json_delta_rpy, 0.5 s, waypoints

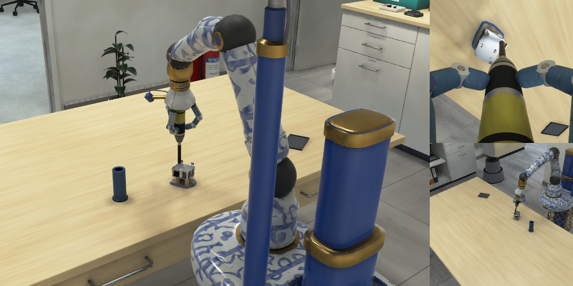R 522 -50 192, 15 -11 -98, 45 -88 17, 29, tips 0 -21 132, 22 11 132, -18 9 132. Base. Camera -744 821 884, 70 -56 -43, -61 -79 3

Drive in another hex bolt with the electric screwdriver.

{"arm": {"position": {"x": 20.3, "y": -13.5, "z": 4.0}, "rotation": {"roll": 6.0, "pitch": 8.1, "yaw": 0.5}, "grip": 0.10, "thumb": {"thumb_x": 0.0, "thumb_y": 15.4, "thumb_z": -10.9}, "index": {"index_x": -19.4, "index_y": -11.5, "index_z": -13.5}, "middle": {"middle_x": 19.0, "middle_y": -10.4, "middle_z": -14.9}}, "base": {"forward": 0.0, "left": 0.1, "turn_left": 0.0}}
